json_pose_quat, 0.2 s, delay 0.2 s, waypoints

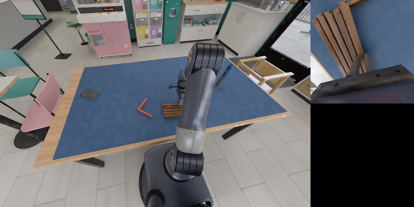R 458 -153 39, -21 2 -98, 97 -11 -21, 18. Base. Camera 14 138 687, 59 -12 -80, -20 -98 0
{"arm": {"position": [0.458, -0.153, 0.039], "rotation": [0.079, -0.740, -0.664, 0.070], "gripper": 0.018}, "base": [0.000, 0.000, 0.000]}

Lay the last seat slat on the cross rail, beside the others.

{"arm": {"position": [0.458, -0.153, 0.036], "gripper": 0.013}}
